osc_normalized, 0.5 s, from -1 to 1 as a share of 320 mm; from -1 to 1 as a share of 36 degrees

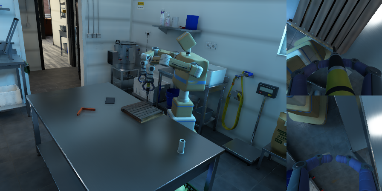R 400 -333 122, 1 0 -100, 100 9 1, 6, tips 0 -12 130, 0 11 130. L 401 68 170, 2 -1 -100, 92 -38 3, 23, tips 0 23 131, 0 -17 129. Base. Camera 769 1984 894, -15 -92 -37, -99 14 7

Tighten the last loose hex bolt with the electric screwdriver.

[0.000, 0.000, 0.000, 0.000, 0.000, 0.000, 0.91, 0.000, 0.000, 0.000, 0.000, 0.000, 0.000, 0.005, -0.010, 0.006, 0.000, 0.000, 0.000, 0.86, 0.000, 0.000, 0.000, 0.000, 0.001, -0.004, 0.000, 0.000, 0.000]
